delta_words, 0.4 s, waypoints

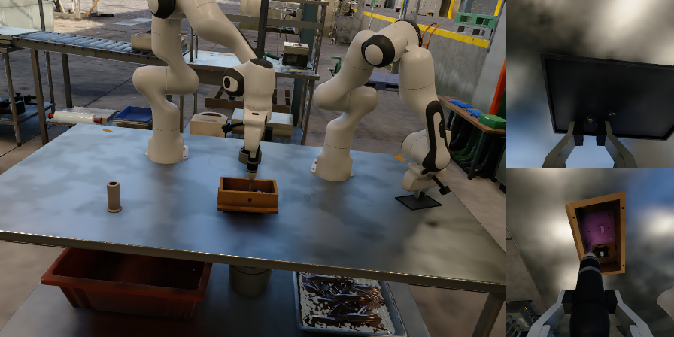R 46 477 1222, 1 100 0, 14 0 99, 34. L 721 681 1421, -1 100 4, -88 1 -47, 14. Camera 1460, 3 40 91, 100 -9 0

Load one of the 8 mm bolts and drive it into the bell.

R up 1 tipaway 0 close 9 L left 2 down 2 away 1 open 1
